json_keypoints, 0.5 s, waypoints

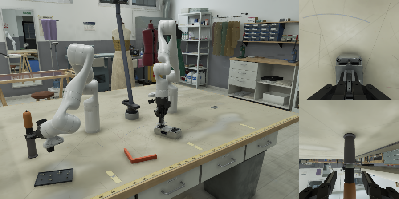R 259 -690 135, -88 -23 -42, 26 -97 0, 59. L 343 2 92, 0 0 -100, -29 96 0, 7. Camera 1424 -866 599, -78 56 -27, 58 81 0
{"right": {"points": [364.0, -662.7, 186.1, 248.8, -652.4, 135.4, 268.8, -728.4, 135.2]}, "left": {"points": [342.8, 2.4, 212.3, 338.9, 15.0, 92.2, 346.8, -11.2, 92.3]}}

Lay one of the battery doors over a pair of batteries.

{"right": {"points": [363.9, -662.8, 186.1, 248.7, -652.5, 135.4, 268.8, -728.5, 135.3]}, "left": {"points": [357.8, 3.1, 197.9, 339.4, 16.2, 79.2, 348.2, -10.8, 78.2]}}
